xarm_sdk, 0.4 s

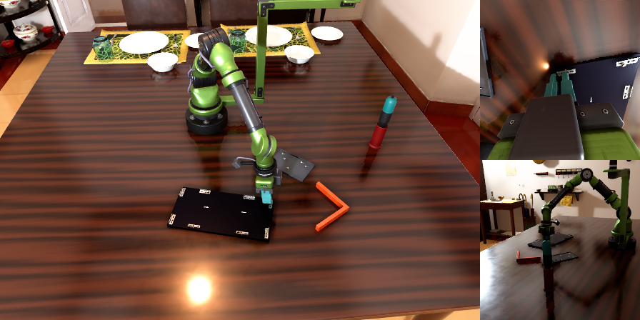R 437 185 25, 3 10 -99, 97 -26 1, 10. Camera 1111 41 865, -71 6 -70, 9 100 0
arm.set_servo_cartesian([436.8, 184.9, 24.7, 179.7, -5.8, 75.2])
arm.set_gripper_position(91)

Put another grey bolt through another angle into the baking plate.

arm.set_servo_cartesian([436.9, 185.4, 29.7, 179.7, -5.8, 75.3])
arm.set_gripper_position(546)
